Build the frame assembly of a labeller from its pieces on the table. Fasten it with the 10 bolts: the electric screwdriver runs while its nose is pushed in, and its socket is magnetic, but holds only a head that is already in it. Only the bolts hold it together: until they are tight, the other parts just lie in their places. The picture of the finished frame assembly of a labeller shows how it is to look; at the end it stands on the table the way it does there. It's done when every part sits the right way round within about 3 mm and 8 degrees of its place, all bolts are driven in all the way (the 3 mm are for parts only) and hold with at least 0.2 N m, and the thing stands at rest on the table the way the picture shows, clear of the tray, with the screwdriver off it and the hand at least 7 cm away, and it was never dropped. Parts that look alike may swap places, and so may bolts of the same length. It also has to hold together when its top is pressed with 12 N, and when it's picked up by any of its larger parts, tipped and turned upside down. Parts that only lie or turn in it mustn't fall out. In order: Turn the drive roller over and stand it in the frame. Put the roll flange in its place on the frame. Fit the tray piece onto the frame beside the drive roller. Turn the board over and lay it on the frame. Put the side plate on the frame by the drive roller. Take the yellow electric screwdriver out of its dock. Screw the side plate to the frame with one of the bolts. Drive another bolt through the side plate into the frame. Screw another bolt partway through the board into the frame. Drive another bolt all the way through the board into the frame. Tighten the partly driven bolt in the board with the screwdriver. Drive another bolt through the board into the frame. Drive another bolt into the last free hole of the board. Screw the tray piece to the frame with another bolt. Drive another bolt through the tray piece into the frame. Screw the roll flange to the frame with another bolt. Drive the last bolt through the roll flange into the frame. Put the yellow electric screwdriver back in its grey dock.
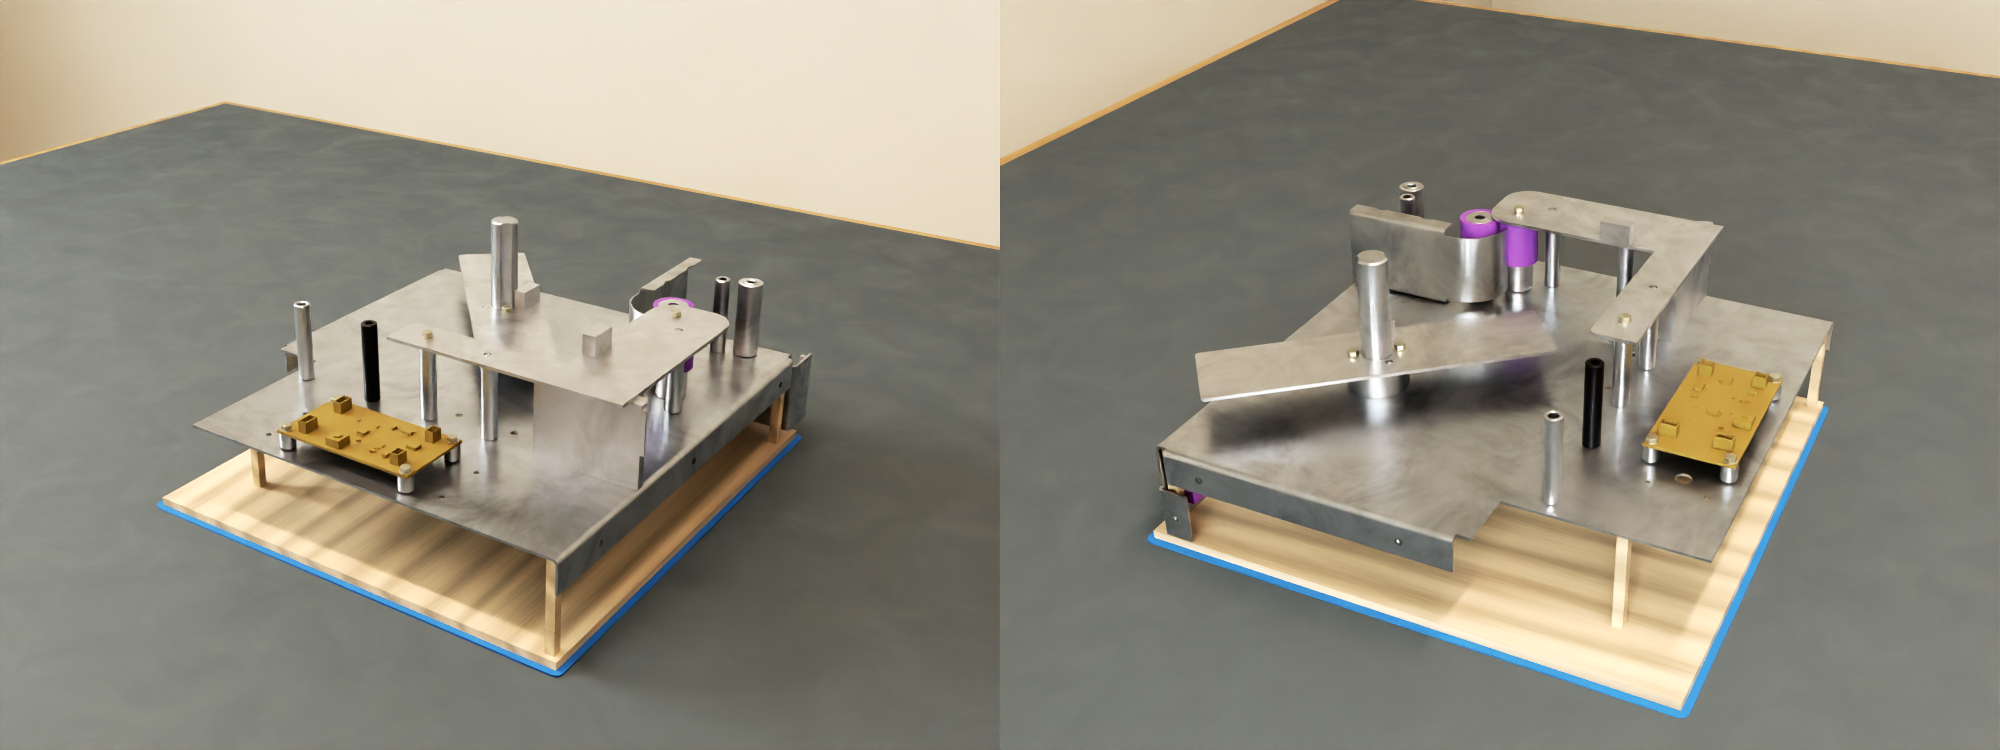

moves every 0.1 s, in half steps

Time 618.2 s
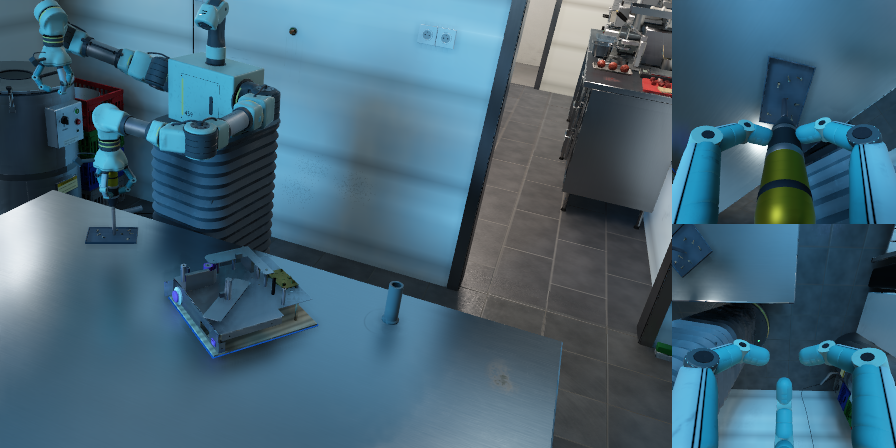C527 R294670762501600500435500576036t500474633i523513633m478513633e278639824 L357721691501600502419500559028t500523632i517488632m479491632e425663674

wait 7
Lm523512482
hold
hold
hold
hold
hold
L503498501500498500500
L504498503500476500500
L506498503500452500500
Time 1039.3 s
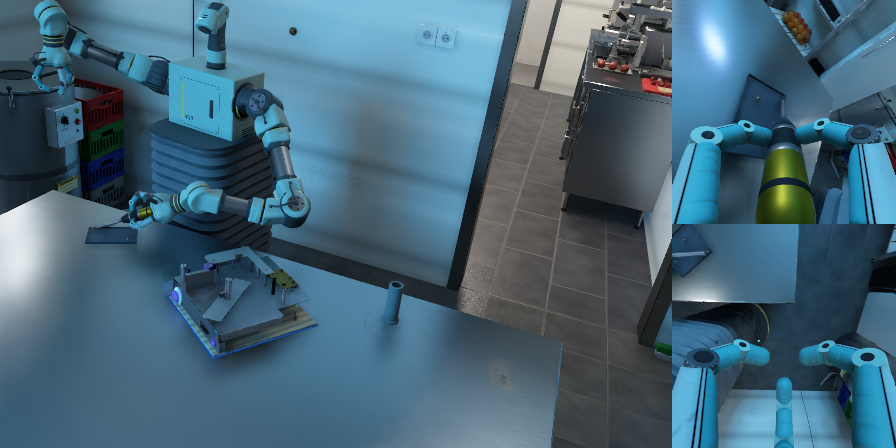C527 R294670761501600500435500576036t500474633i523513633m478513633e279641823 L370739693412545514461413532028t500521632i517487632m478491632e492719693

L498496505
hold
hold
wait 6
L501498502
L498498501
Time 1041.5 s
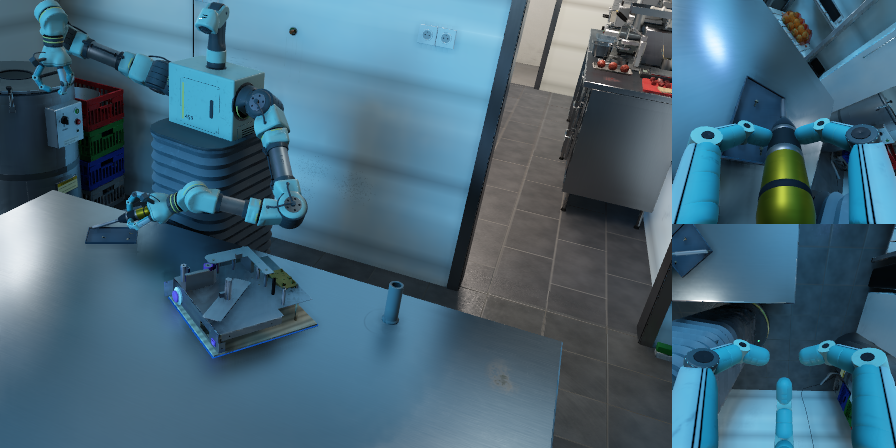C527 R294670761501600500435500576036t500474633i523513633m478513633e279641823 L368739693412545514461413532028t500521632i516487632m478491632e490719692

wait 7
L501496502
L498496501498502501500
L498496501488508502500
L499496503472516503500
L499496503462522504500
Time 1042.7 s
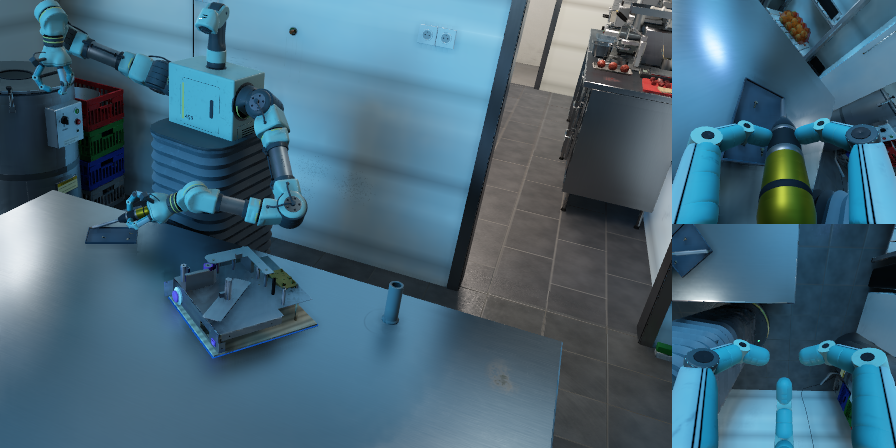C527 R294670761501600500435500576036t500474633i523513633m478513633e279641823 L368739693412545515463414536028t500521632i516487632m478491632e490719692

L500496504458524506500
L500496504458524506500
L500498504458524506500
L500498504458524506500
L500498504458524506500
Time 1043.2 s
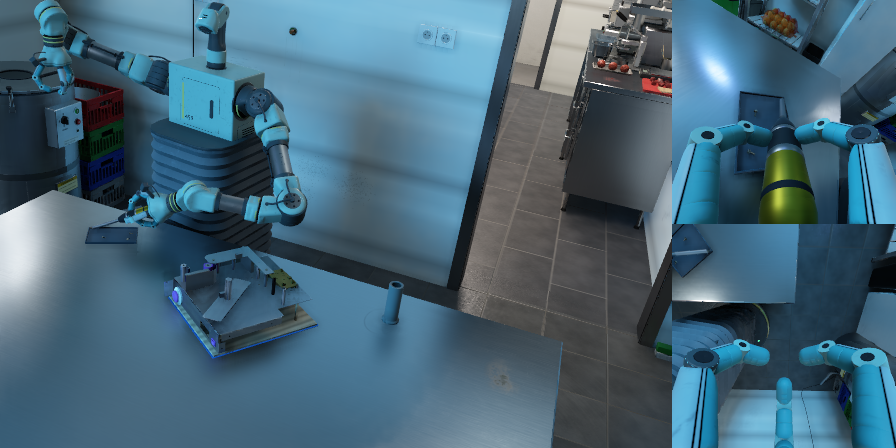C527 R295670761501600500435500576036t500474633i523513633m478513633e279641823 L368739694412546515474428565028t500521632i516487631m478491632e490715689

L499498503458524506500
L499496503458524506500
L499498503458524506500i480514483
L500498504458524506500
L500498504457524504500
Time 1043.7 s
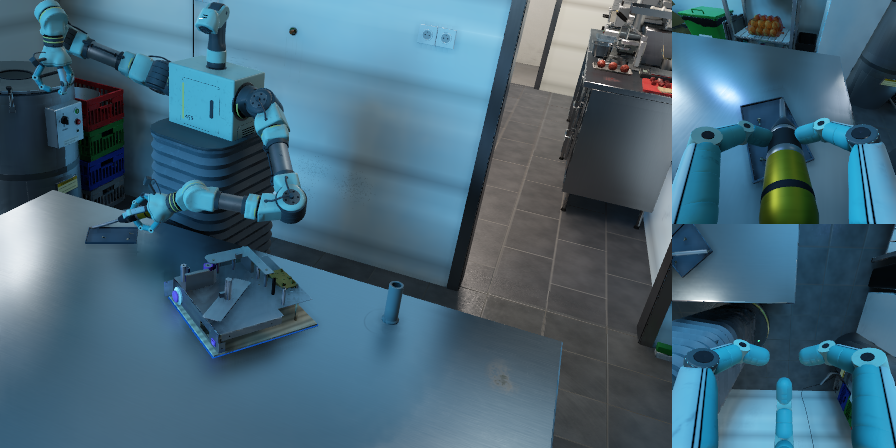C527 R295670761500600500435500576036t500474633i523513633m478513633e279641823 L368739694413546516492454588028t500522632i516487631m478491632e490711686

L500498504457524504500
L500496504457524504500
L500498504458524506500
L500496504458524506500
L500498504458524506500
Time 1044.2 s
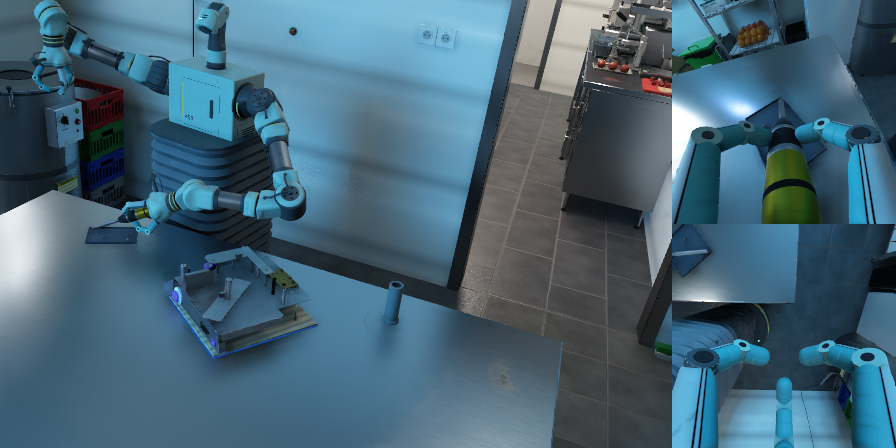C527 R294670761501600500435500576036t500474633i523513633m478513633e279641823 L368739694413547515509483598028t500522632i516487631m477492632e490707683

L500496504456524507500
L500498504457524504500
L500498504457524504500
L500498504460522505500
L504496503471516504500i480513484
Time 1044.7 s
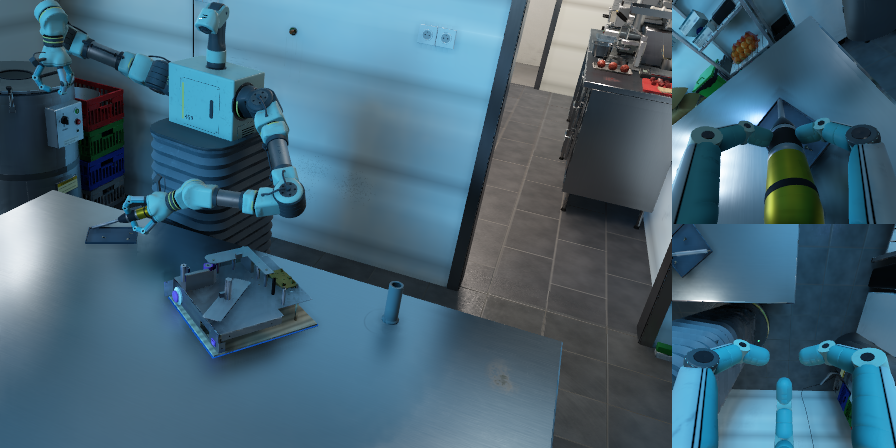C527 R294670761501600500435500576036t500474633i523513633m478513633e279641823 L368739694414548515525515596028t500522632i516488631m477492632e489704681

L508496503
L512496501
L514496502
L515494499
L515492499
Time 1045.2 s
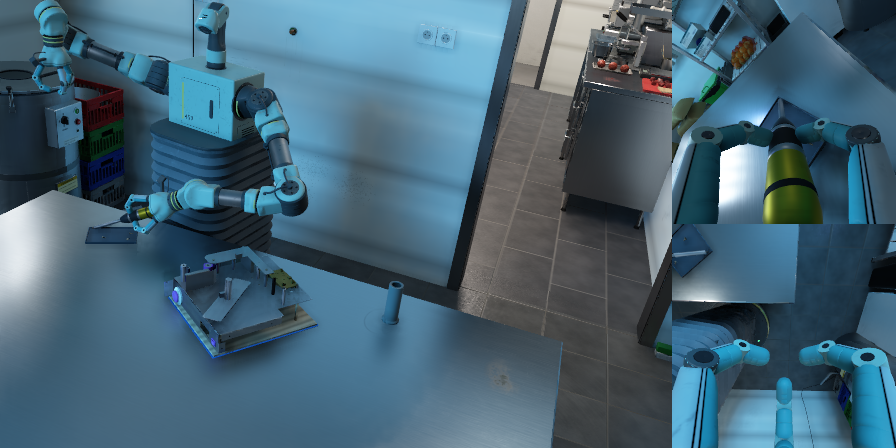C527 R294670761501600500435500576036t500474633i523513633m478513633e279641823 L370739694414549515528522593028t500522632i516488631m477492632e491702681

L513488500504500498500e506484495
L512484501508496498500
L511484499523488497500m524510482
L512486496540478495500
L512490496554470492500
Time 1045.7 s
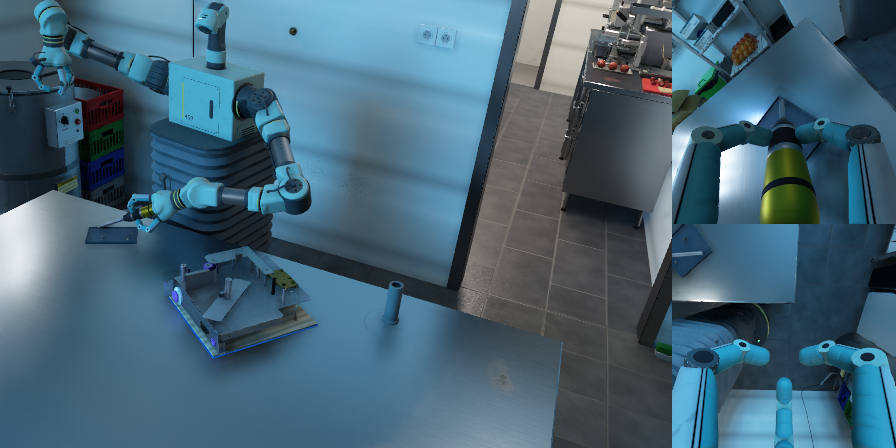C527 R294670761501600500435500576036t500474633i523513633m478513633e279641823 L372737694414548515523511597028t500522632i516488632m478492632e493701681

L512490496562466490500
L512492496567464490500
L512490496565464491500e511512512
L510492497555470494500
L508494498543476496500
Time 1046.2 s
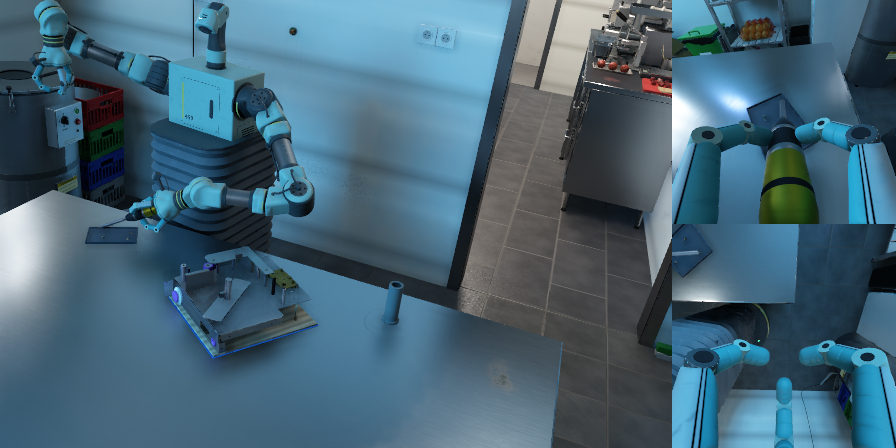C527 R294670761501600500435500576036t500474633i523513633m478513633e279641823 L374736693413548516500469595028t500522632i516488632m478491632e496704684

L504496500526486498500
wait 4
L503496501
hold
hold
hold
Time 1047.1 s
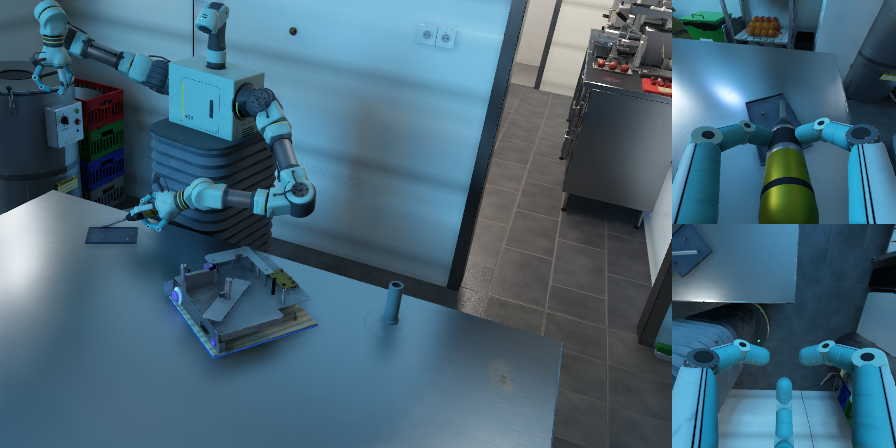C527 R294670761501600500435500576036t500474633i523513633m478513633e279641823 L375736692413546516492455589028t500522632i517488632m478491632e496705685

hold
hold
hold
hold
hold
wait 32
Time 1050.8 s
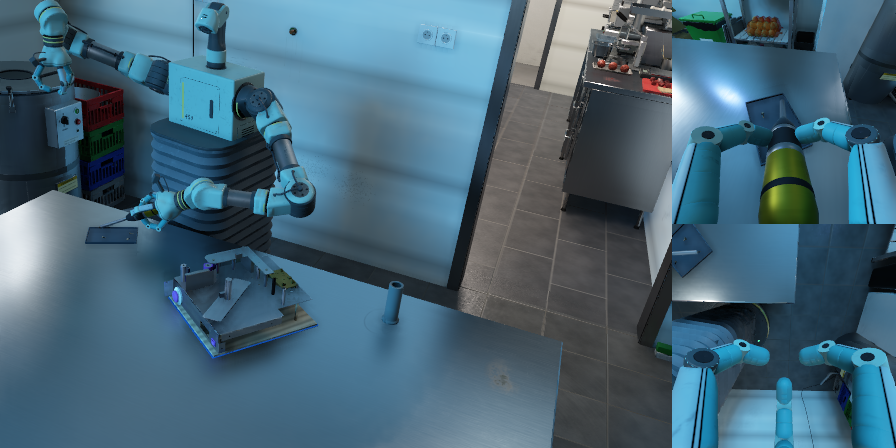C527 R294670761501600500435500576036t500474633i523513633m478513633e279641823 L375736692413546516492455589028t500522632i517488632m478491632e496705685

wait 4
L501494502
L497482504499500494500
L495466503498500488500
L498444492499498476500
L510428477498496467500
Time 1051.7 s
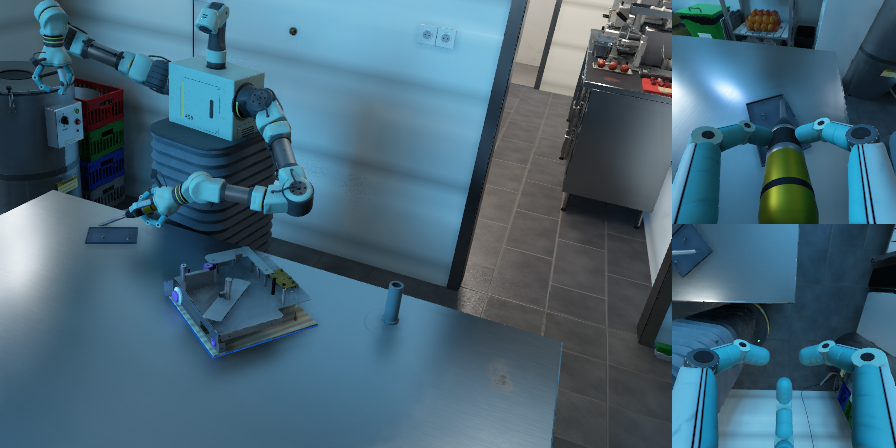C527 R294670761501600500435500576036t500474633i523513633m478513633e279641823 L374732692416552515489456589028t500522632i517488632m478491632e494702682

L531422452498494462500
L553428429501492463500
L571436415504490464500
L578440407505490466500
L580440406505490466500
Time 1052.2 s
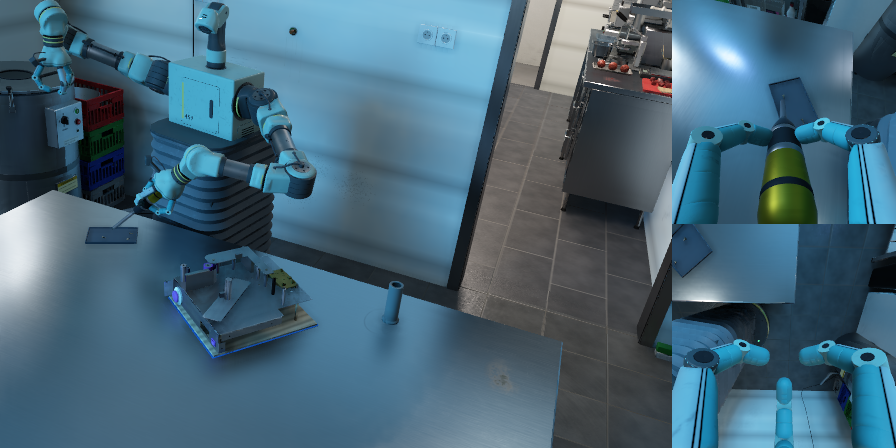C527 R294670761501600500435500576036t500474633i523513633m478513633e279641823 L383720680430570512474460588028t500522632i517488632m478491632e495684675

L579440405504490464500
L577440405502488465500
L577442405502488465500
L577444405502488465500
L578444403500488466500
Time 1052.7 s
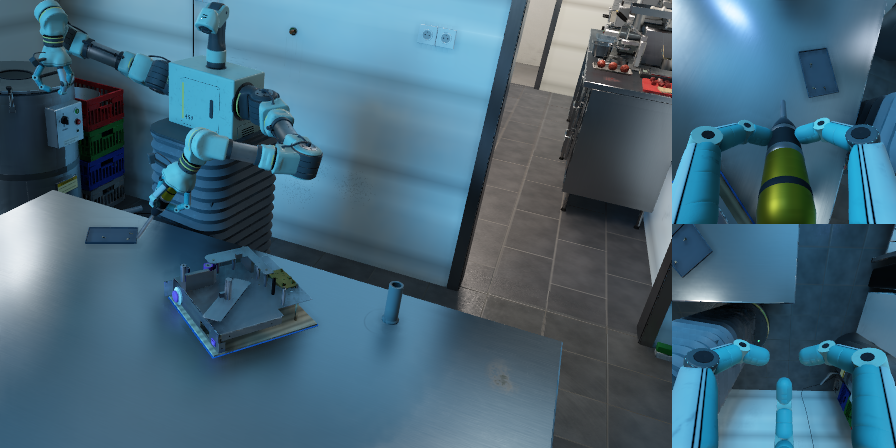C527 R294670761500600500435500576036t500474633i523513633m478513633e279641823 L400709659449585509458466584028t500522632i517488632m478491632e496669674

L578444403500488466500
L578444403498486465500
L576444404498486465500
L574444405498486465500
L574444405498486465500
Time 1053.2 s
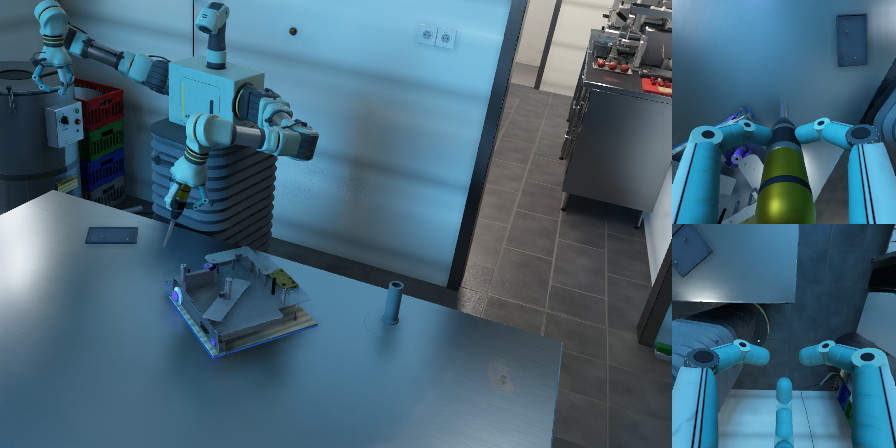C527 R295670761500600500435500576036t500474633i523513633m478513633e279641823 L418697637473596505442479579028t500522632i517488632m478491632e492655672

L574444405495486464500
L572450406495486464500
L571458411494486467500
L559474428495488473500
L546486449494492480500
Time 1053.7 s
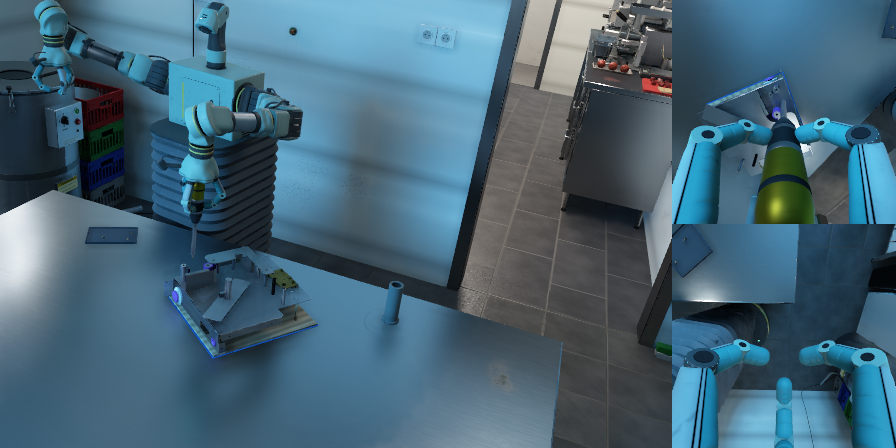C527 R295670761500600500435500576036t500474633i523513633m478513633e279641823 L433688617495600502432495573028t500522632i517488632m478491632e480642671

L527494470495496487500
Li479512482
hold
hold
hold
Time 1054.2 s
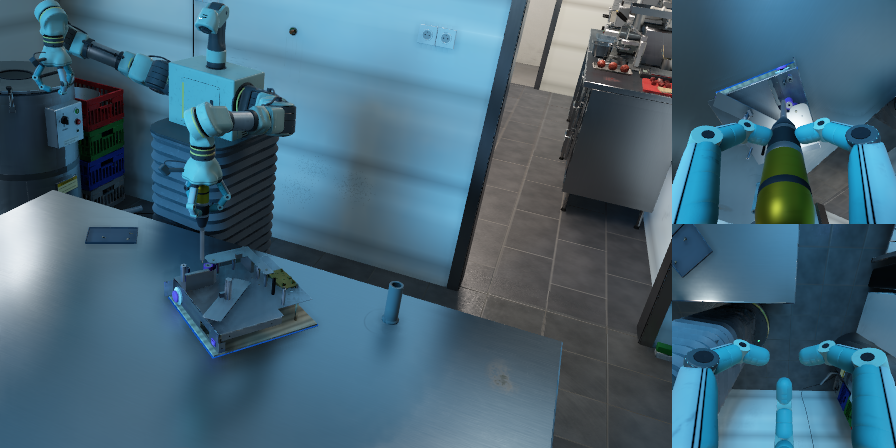C527 R295670761500600500435500576036t500474633i523513633m478513633e279641823 L436688613501600500430500572028t500522632i517488632m478491632e477640670

hold
hold
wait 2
Li478511482m523511482
hold
hold
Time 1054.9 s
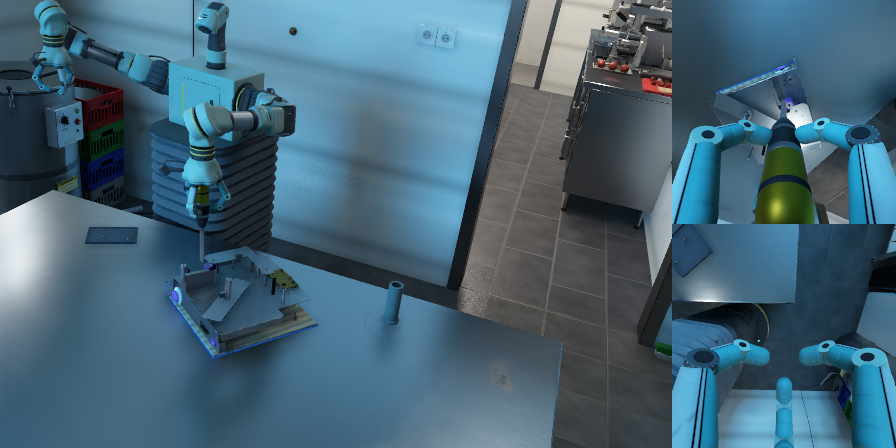C527 R295670761501600500435500576036t500474633i523513633m478513633e279641823 L436688613501600500430501572028t500522632i517488632m478491632e477640670

hold
hold
hold
Lm523512482
hold
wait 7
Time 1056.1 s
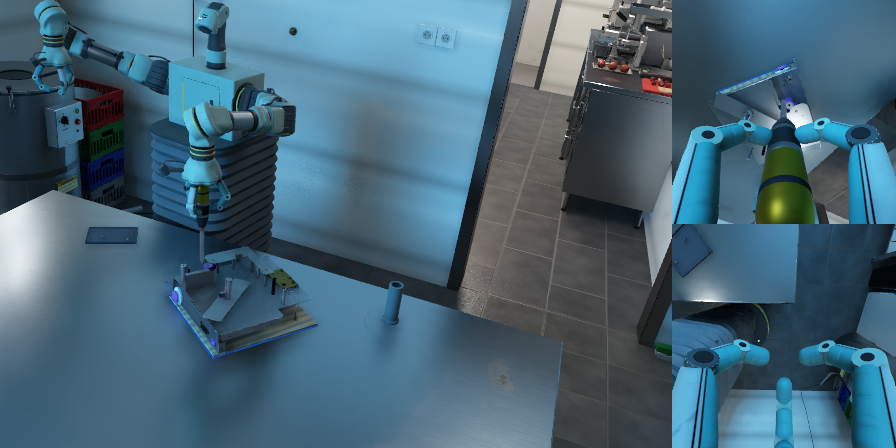C527 R295670761500600500435500576036t500474633i523513633m478513633e279641823 L436688613501600500430500572028t500522632i517488632m478491632e477640670

hold
hold
hold
Lt500485490
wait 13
L502498504
L502502504
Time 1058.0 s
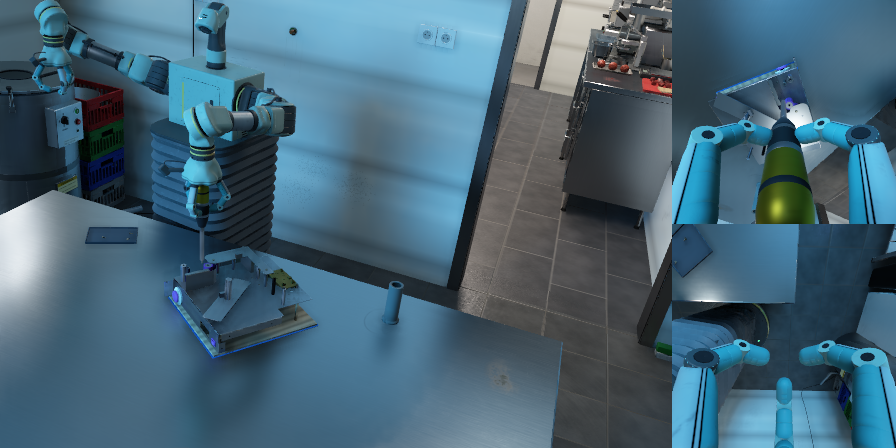C527 R295670761500600500435500576036t500474633i523513633m478513633e279641823 L436688613501600500430501572028t500522632i517488632m478491632e477640670

L504512503
L504526503498500501500i478511481
L504540503
L504552503
L504550503m523512482
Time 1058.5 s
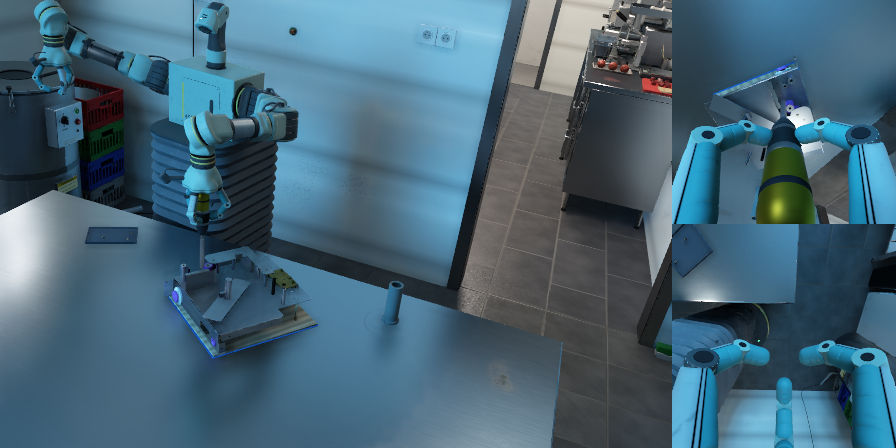C527 R295670761501600500435500576036t500474633i523513633m478513633e279641823 L437694613500600499430501572028t500522632i517488632m478491632e479644670

L502544504
L499528503
hold
hold
L502496504
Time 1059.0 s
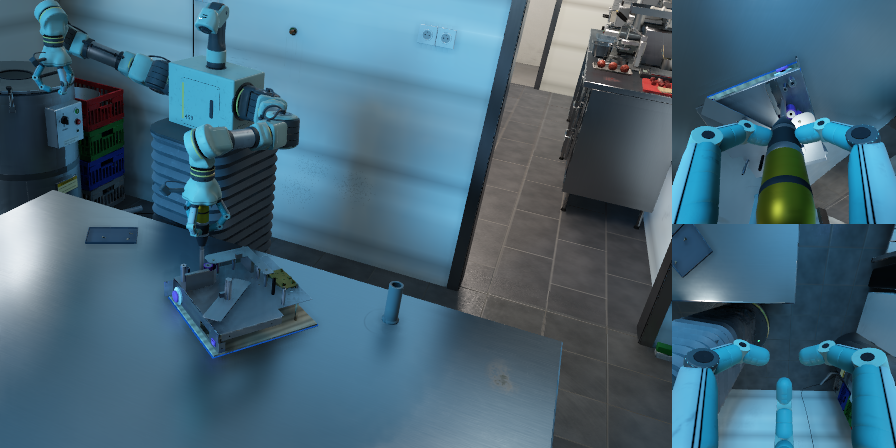C527 R295670761501600500435500576036t500474633i523513633m478513633e279641823 L437702613500600499430501572028t500522632i517488632m478491632e480648669

hold
hold
hold
Li478510481
hold
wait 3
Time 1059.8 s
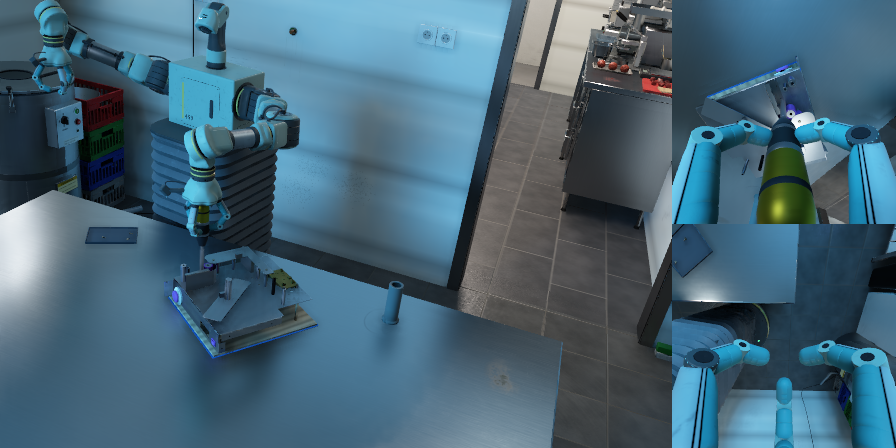C527 R295670761500600500435500576036t500474633i523513633m478513633e279641823 L437702613500600499430501572028t500522632i517488632m478491632e480648669

hold
hold
hold
hold
hold
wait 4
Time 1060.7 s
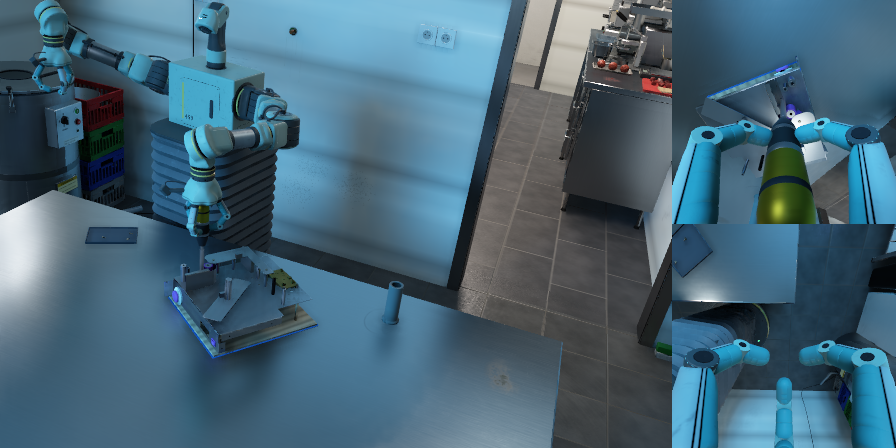C527 R295670761500600500435500576036t500474633i523513633m478513633e279641823 L437702613500600499430501572028t500522632i517488632m478491632e480648669

hold
hold
hold
hold
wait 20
L500498500
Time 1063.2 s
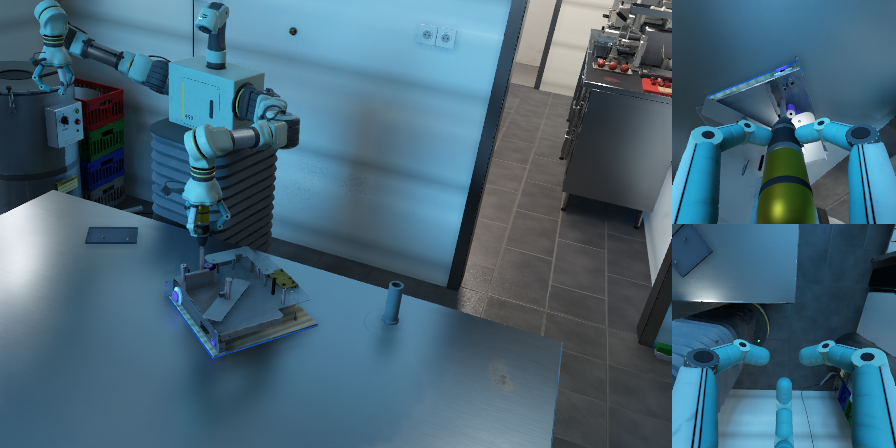C527 R295670761500600500435500576036t500474633i523513633m478513633e279641823 L437702613500600499430501572028t500522632i517488632m478491632e480648669

L500500496
L499502494
L499502494502500499500
hold
L500498500
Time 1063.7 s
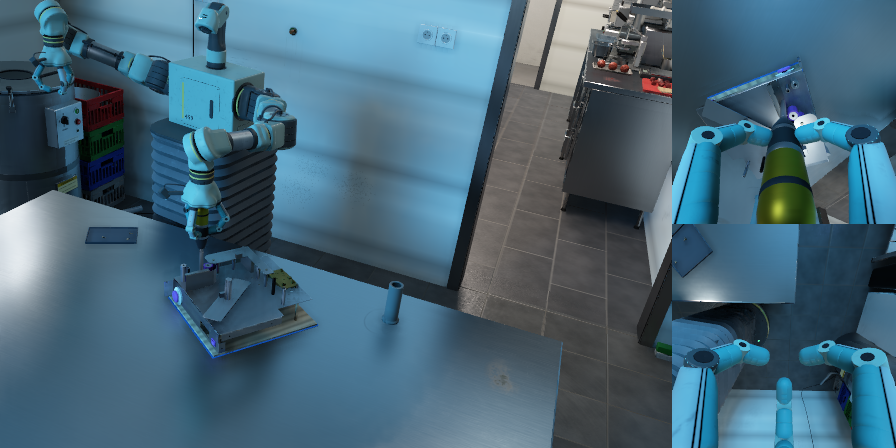C527 R295670761500600500435500576036t500474633i523513633m478513633e279641823 L436703612501600500430500572028t500522632i516488632m478491632e478649669

L501496502
hold
hold
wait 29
L502496504
L502500504
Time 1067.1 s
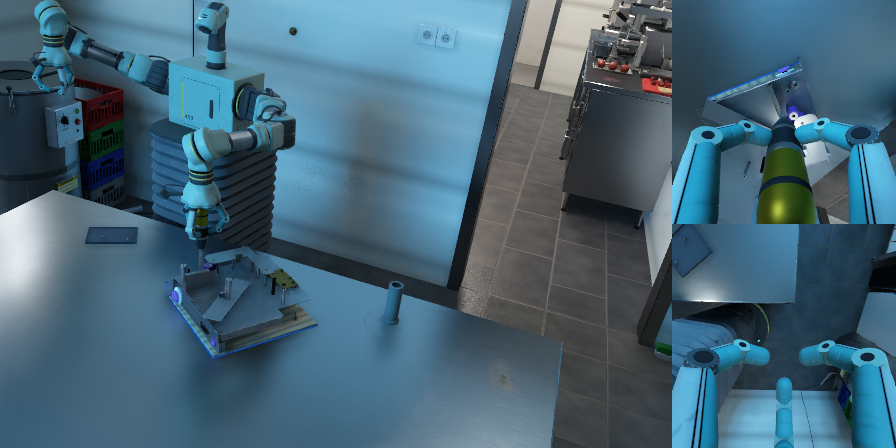C527 R295670761500600500435500576036t500474633i523513633m478513633e279641823 L436703611501600500430500572028t500522632i516488632m478491632e478649669

L502502504
L501504502
L501504502
L502506504
L502508504
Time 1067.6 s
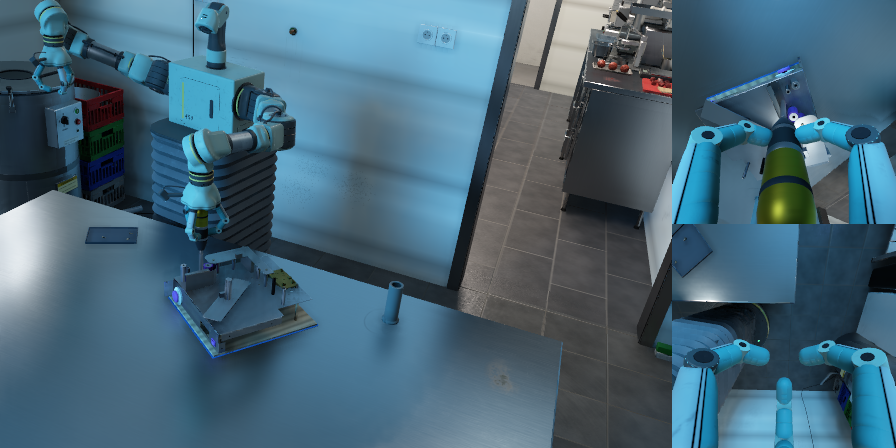C527 R295670762500600500435500576036t500474633i523513633m478513633e279641823 L436704611501600500430500572028t500522632i516488632m478491632e478649669

L501496502t500486491m523511483
L503494501
hold
Lm524511482
hold
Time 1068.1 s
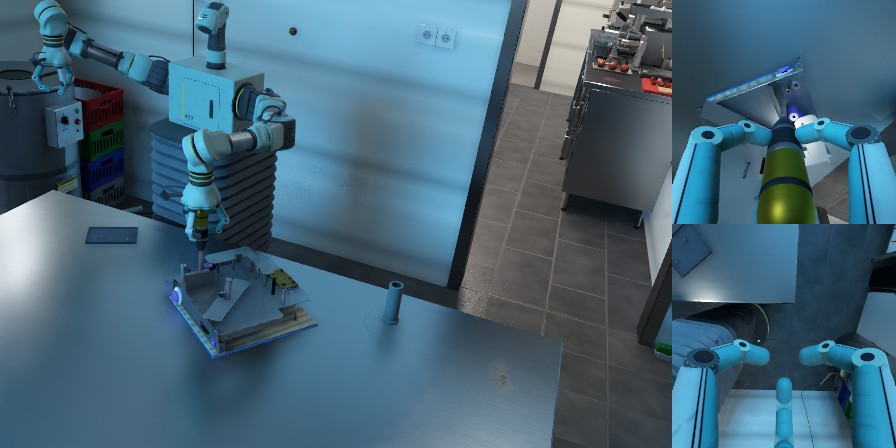C527 R294670761501600500435500576036t500474633i523513633m478513633e279641823 L436704611501600500430500572028t500522632i516488632m478492632e478649669

hold
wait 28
L502492504m524511481
L502490504
hold
L500494504
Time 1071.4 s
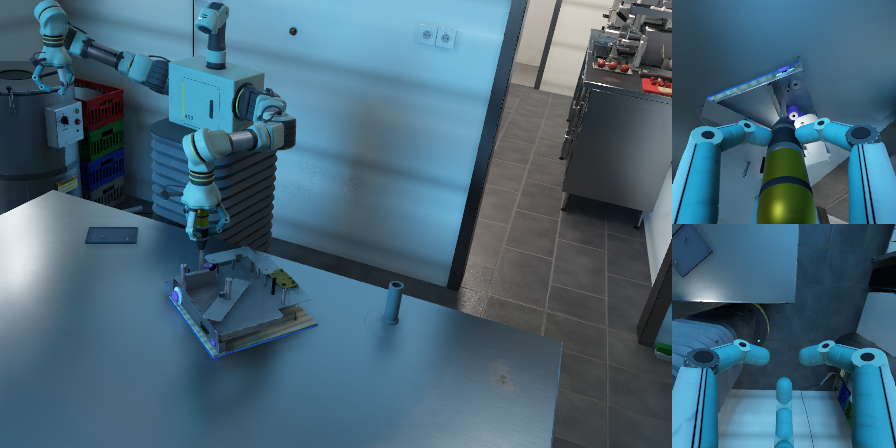C527 R295670761500600500435500576036t500474633i523513633m478513633e279641823 L437703611501600500430500572028t500522632i516488632m478492632e478649669

L500498504
L500502504
L502504504
L502504504
L502504504
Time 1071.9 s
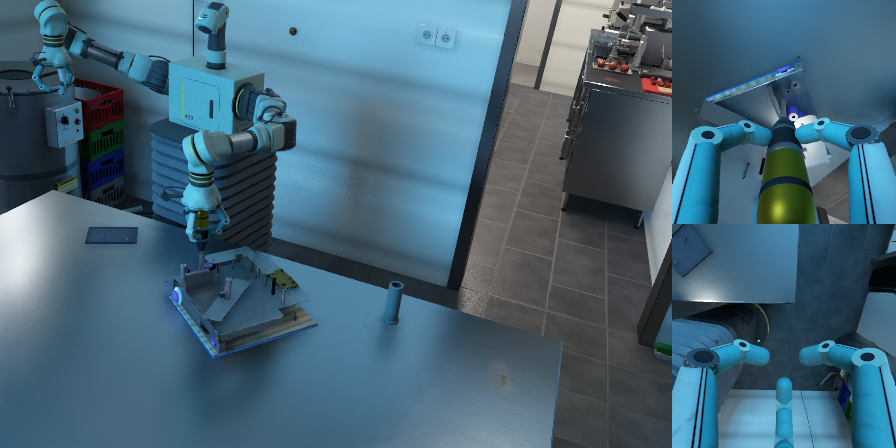C527 R295670761500600500435500576036t500474633i523513633m478513633e279641823 L437705612501600500430500572028t500522632i516488632m478492632e478649669

L502504504
L501504502
L501504502
L501506502
L501496502m524511482
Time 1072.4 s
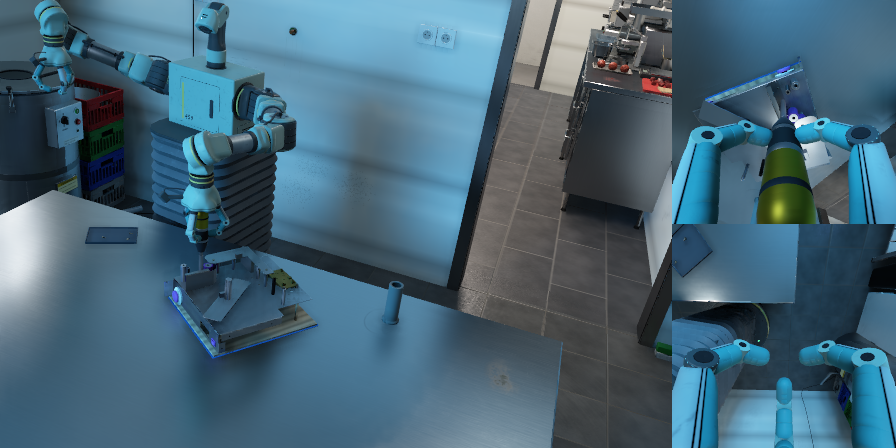C527 R295670762501600500435500576036t500474633i523513633m478513633e279641823 L436705612501600500430500572028t500522632i517488631m478491632e478650669

hold
hold
Lm524511481
hold
hold
L502496504
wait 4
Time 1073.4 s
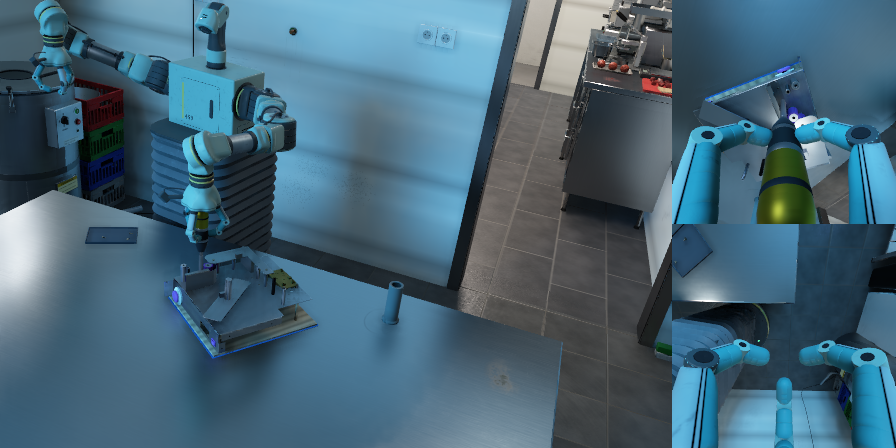C527 R295670761500600500435500576036t500474633i523513633m478513633e279641823 L436705612501600500430500572028t500522632i516488632m478491632e478650669

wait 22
L502504504
L502512504
L502522504m524511482
L501530502
L503530501i479511482m523510483
L503534501m523510484
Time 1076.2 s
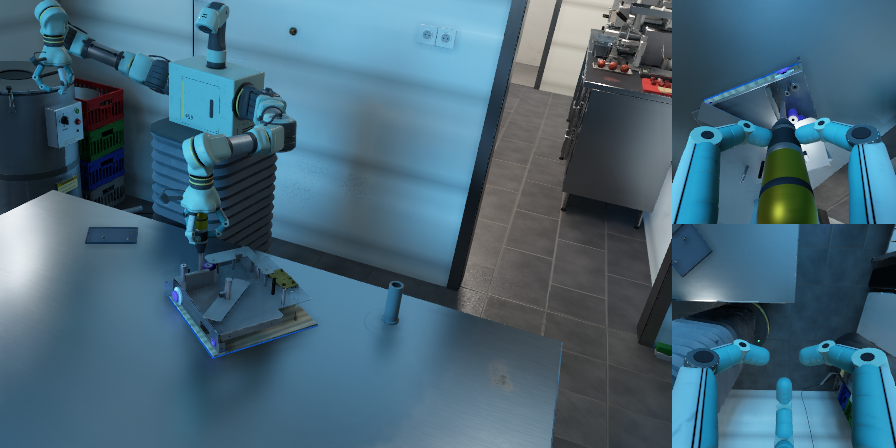C527 R294670762501600500435500576036t500474633i523513633m478513633e279641823 L436707612500600499430501572029t500522631i517487631m477491631e478651668

L504536500t500485491i480515484m523509485
Lt500485491
L508536498
L506538499503500501500
hold
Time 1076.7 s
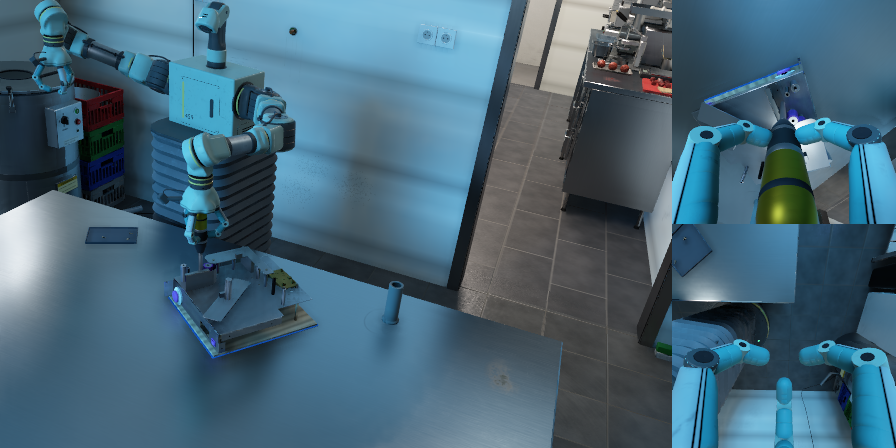C527 R294670762501600500435500576036t500474633i523513633m478513633e278640823 L436707612500600499430501572029t500522631i517488630m478491630e478651668

hold
hold
hold
hold
hold
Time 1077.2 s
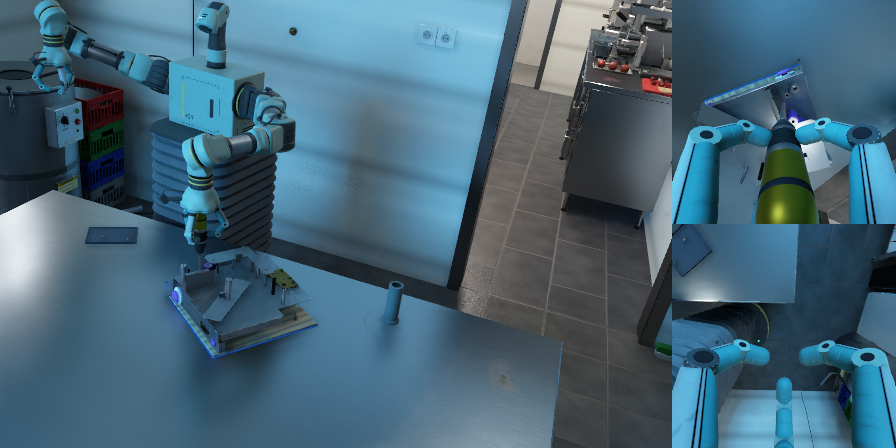C527 R294670762501600500435500576036t500474633i523513633m478513633e278640823 L436707612500600499430501572029t500522630i517488630m478491629e478652668

hold
hold
hold
hold
L509536500
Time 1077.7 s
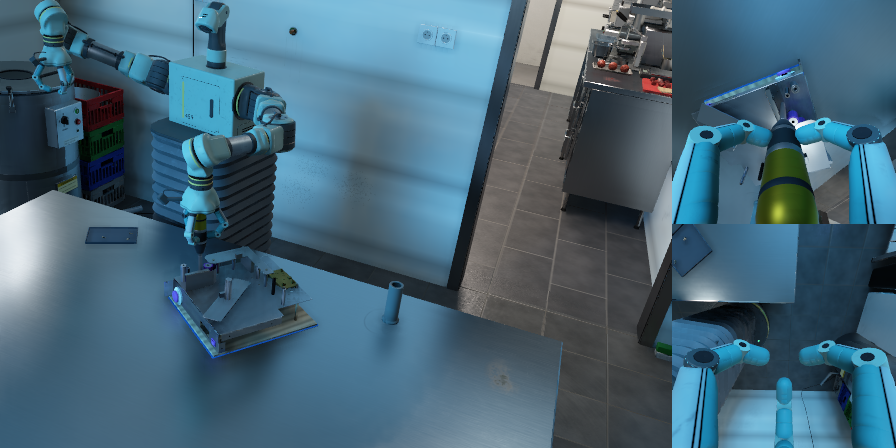C527 R294670762501600500435500576036t500474633i523513633m478513633e278640823 L435707612500600499430501572029t500522630i517488630m478491629e478652668

hold
L507536501
L507536501
hold
L507538501
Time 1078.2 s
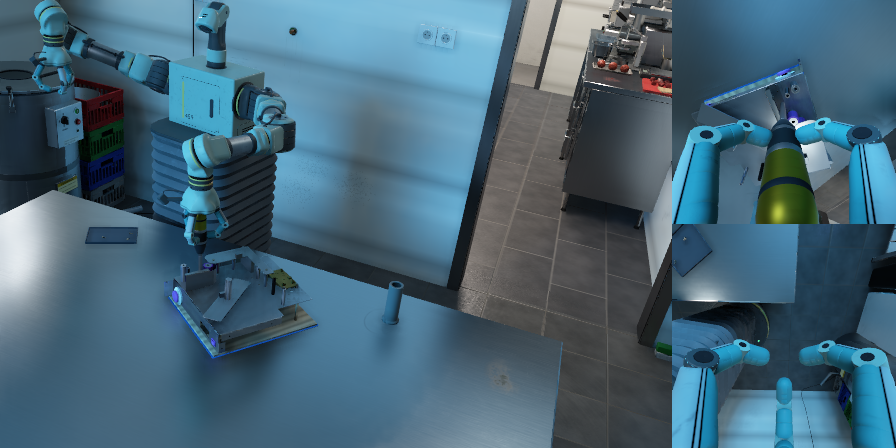C527 R294670762501600500435500576036t500474633i523513633m478513633e278640823 L436707612500600499430501572029t500522630i517488630m478491629e478652668

hold
hold
L507536501
hold
hold
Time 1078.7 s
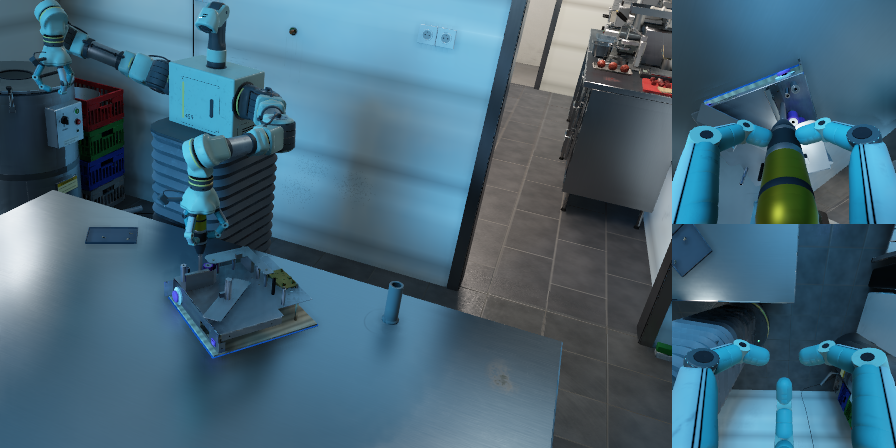C527 R294670762501600500435500576036t500474633i523513633m478513633e278640823 L436707612500600499430501572029t500522630i517488630m478491629e478652668

L507536501
hold
hold
L507536501
hold
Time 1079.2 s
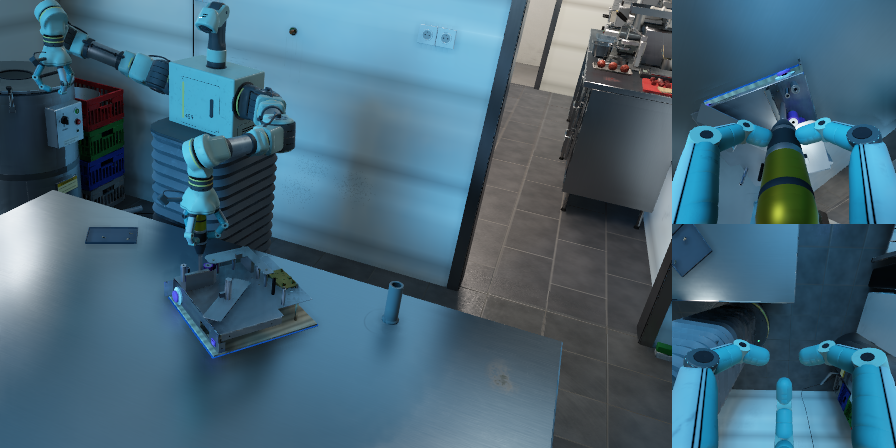C527 R294670762501600500435500576036t500474633i523513633m478513633e278640823 L436708612500600499430501572029t500522630i517488630m478491629e478652668

L507538501
hold
hold
hold
hold
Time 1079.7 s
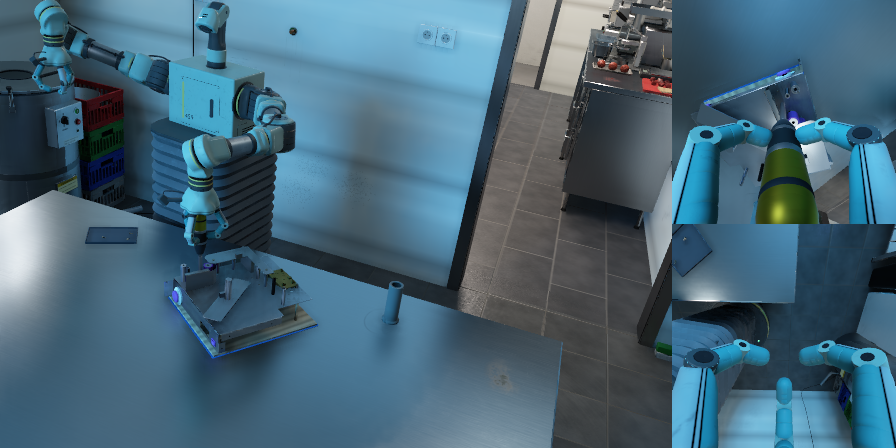C527 R294670762501600500435500576036t500474633i523513633m478513633e278640823 L435708612500600499430501572029t500522630i517488630m478491629e478652668

hold
hold
hold
Li483518486e494484501
L508534503
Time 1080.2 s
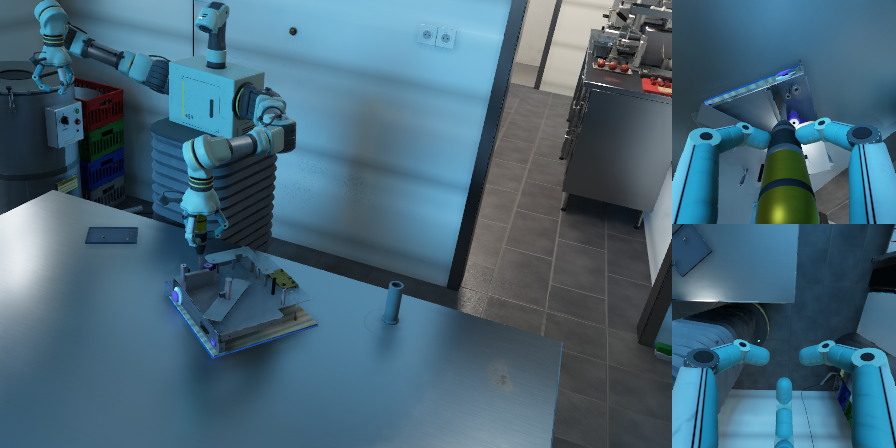C527 R294670762501600500435500576036t500474633i523513633m478513633e278640823 L436708612500600498430501571029t500522631i516485630m476494629e478651668

hold
hold
L508536503
L508538503
hold
